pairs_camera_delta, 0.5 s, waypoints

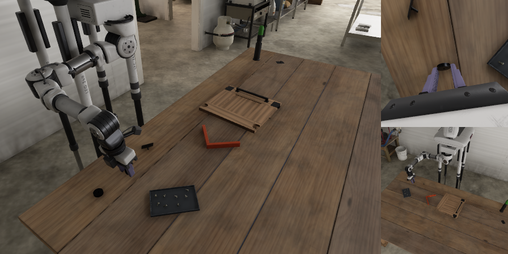R -216 147 874, 10 68 72, 83 34 -44, 30. Base. Camera 672, 0 -80 -60

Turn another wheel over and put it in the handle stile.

position x=-1 y=+5 z=+1 rotation rx=+18.0 ry=+7.2 rz=-9.4 grip=-6 | base forward=+0 left=+0 turn_left=+0.0
